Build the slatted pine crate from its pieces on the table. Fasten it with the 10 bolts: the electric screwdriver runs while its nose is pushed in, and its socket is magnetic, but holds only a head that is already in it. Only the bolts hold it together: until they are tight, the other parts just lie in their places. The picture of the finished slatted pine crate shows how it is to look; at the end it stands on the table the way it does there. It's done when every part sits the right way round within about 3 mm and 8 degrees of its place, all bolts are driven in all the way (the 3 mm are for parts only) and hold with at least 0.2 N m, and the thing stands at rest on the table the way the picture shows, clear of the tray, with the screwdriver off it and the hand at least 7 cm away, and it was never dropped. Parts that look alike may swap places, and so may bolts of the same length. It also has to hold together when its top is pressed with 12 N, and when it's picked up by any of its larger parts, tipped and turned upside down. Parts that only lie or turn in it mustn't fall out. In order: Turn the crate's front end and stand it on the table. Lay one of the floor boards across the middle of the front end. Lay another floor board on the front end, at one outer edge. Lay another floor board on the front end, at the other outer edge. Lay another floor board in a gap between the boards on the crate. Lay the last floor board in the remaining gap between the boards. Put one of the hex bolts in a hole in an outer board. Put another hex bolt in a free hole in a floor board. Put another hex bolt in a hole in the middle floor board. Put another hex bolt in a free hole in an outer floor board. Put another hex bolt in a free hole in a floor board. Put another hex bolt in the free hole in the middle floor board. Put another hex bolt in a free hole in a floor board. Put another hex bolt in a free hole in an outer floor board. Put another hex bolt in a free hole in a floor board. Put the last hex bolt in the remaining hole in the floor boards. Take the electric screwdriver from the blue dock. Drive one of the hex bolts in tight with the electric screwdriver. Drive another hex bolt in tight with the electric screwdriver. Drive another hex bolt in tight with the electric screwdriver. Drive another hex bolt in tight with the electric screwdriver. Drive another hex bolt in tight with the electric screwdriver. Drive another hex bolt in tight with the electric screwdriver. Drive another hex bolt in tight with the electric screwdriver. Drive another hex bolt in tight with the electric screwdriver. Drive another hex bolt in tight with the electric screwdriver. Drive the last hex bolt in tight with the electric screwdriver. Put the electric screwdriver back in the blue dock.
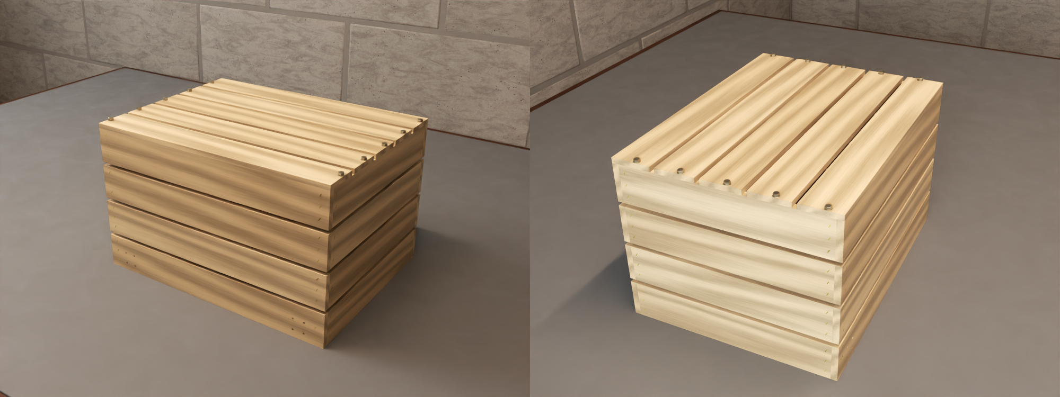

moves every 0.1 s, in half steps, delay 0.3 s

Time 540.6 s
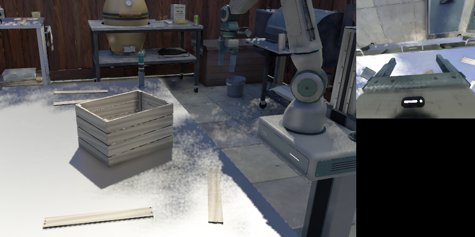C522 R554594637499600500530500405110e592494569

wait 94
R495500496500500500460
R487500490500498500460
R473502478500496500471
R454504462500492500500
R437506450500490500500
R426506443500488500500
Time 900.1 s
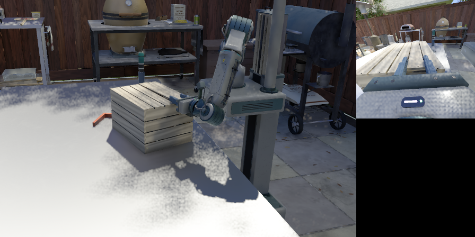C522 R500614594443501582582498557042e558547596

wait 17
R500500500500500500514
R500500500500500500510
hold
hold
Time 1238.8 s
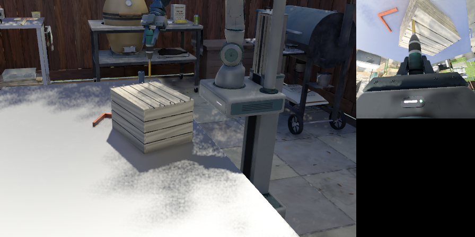C522 R467572652479582446594501465034e560491683

R505510504
R502508503
R501504502
R500502500
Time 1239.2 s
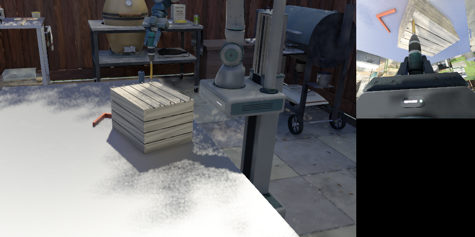C522 R469575653479581445594500465034e561491683

hold
hold
hold
hold
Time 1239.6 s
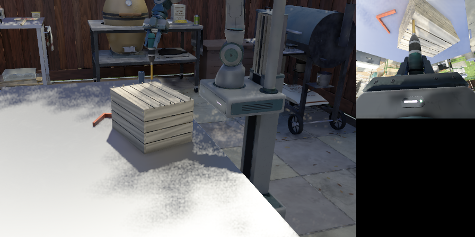C522 R469576653479581445594500465034e561491683

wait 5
R498498501
hold
R500498503
hold
hold
hold
hold
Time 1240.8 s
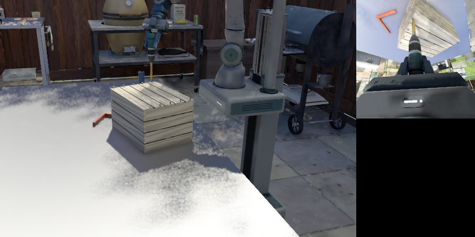C522 R469576653479581445594500465034e560491683

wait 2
R498504501
R498508501
R500510500
R502508499
R501510502
R500510500
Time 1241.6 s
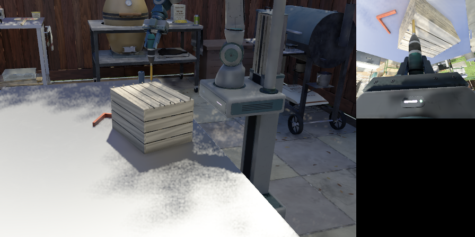C522 R468577653479581445594500465034e560491683

R500508500
hold
R500506500
R500506500
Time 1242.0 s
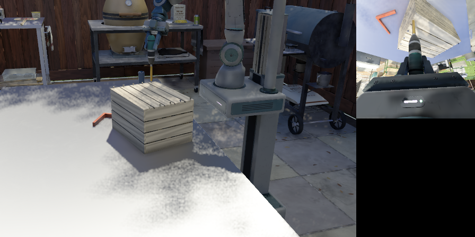C522 R469578653479581445594500465034e559491683

R500508500
hold
R500508500
hold
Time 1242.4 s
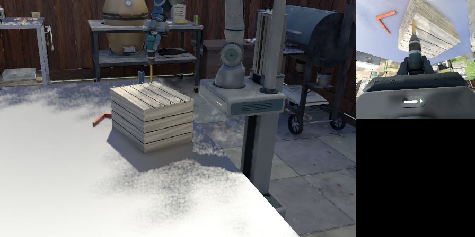C522 R468579653479581445594500465034e559491683

R500508500
hold
R500508500
hold
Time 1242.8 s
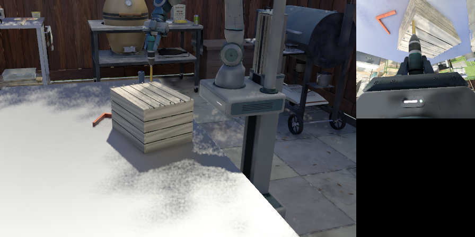C522 R468579653479581445594500465034e558491683

R500508500
R500510500
hold
hold
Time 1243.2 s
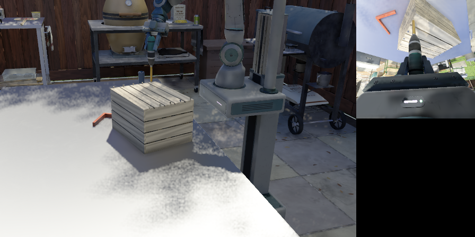C522 R468579653479581445594500465034e558491683

R500508500
hold
R500508500
R500510500
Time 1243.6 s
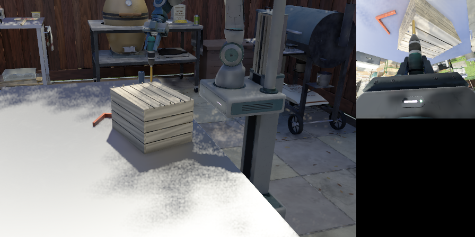C522 R468579653479581445594500465034e558491683

hold
hold
hold
hold
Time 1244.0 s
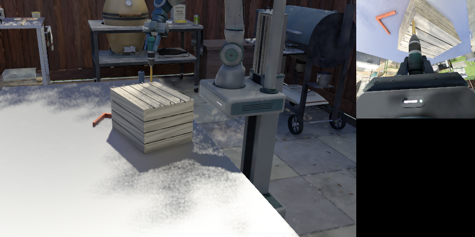C522 R468580653479581445594500465034e558491683

hold
hold
hold
R500510500
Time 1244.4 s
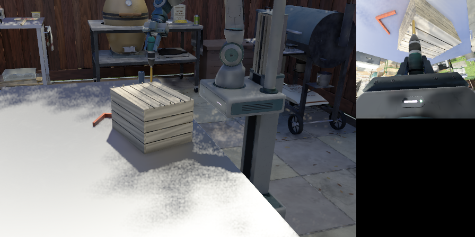C522 R468580653479581445594500465034e558491683

hold
hold
hold
hold
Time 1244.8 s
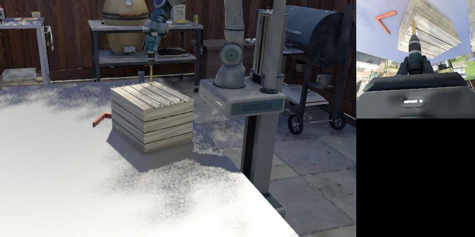C522 R468580653479581445594500465034e558491683

hold
hold
R500510500
hold
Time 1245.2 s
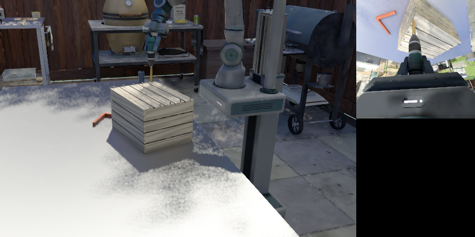C522 R468580653479581445594500465034e558491683

hold
hold
hold
hold
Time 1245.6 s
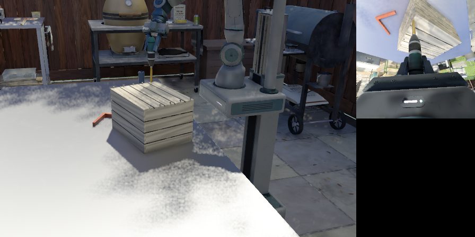C522 R468580653479581445594500465034e558491683

hold
hold
hold
hold
